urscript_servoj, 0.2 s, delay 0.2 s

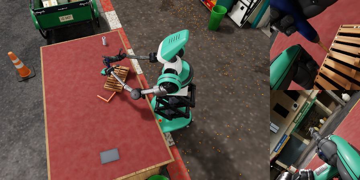R joints 48 13 -25 81 89 -24 32, 686 18 228, 13 99 10, 99 -14 7, 0, tips 67 95 80, 22 46 81, 5 39 77, -11 35 69, -29 43 74. L joints 70 11 -43 65 45 -69 -5, 684 25 63, 0 0 -100, -79 61 0, 0, tips 21 -44 81, 17 -48 125, 7 -43 74, -10 -40 66, -22 -39 59. Torso joints 175. Base. Camera 129 1146 1579, 13 -55 -83, -98 -21 -2
servoj([0.8365, 0.2256, -0.4447, 1.4167, 1.5523, -0.4202, 0.5581]) # right
rq_move(255) # right
set_thumb([0.067, 0.095, 0.080]) # right
set_index([0.022, 0.046, 0.081]) # right
set_middle([0.005, 0.039, 0.077]) # right
set_ring([-0.011, 0.035, 0.069]) # right
set_little([-0.029, 0.043, 0.074]) # right
servoj([1.2210, 0.1928, -0.7422, 1.1276, 0.7940, -1.2038, -0.0908]) # left
rq_move(255) # left
set_thumb([0.021, -0.044, 0.081]) # left
set_index([0.017, -0.048, 0.125]) # left
set_middle([0.007, -0.043, 0.074]) # left
set_ring([-0.010, -0.040, 0.066]) # left
set_little([-0.022, -0.039, 0.059]) # left
set_torso([0.175])
set_base([0.000, 0.000, 0.0000])

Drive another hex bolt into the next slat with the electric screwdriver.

servoj([0.8315, 0.2269, -0.4434, 1.4165, 1.5556, -0.4225, 0.5488]) # right
set_thumb([0.065, 0.096, 0.080]) # right
set_index([0.022, 0.046, 0.078]) # right
set_middle([0.005, 0.041, 0.072]) # right
set_ring([-0.011, 0.037, 0.065]) # right
set_little([-0.029, 0.043, 0.073]) # right
rq_move(254) # left
set_thumb([0.021, -0.044, 0.080]) # left
set_index([0.017, -0.049, 0.125]) # left
set_little([-0.022, -0.039, 0.060]) # left
set_base([0.000, 0.000, 0.0002])
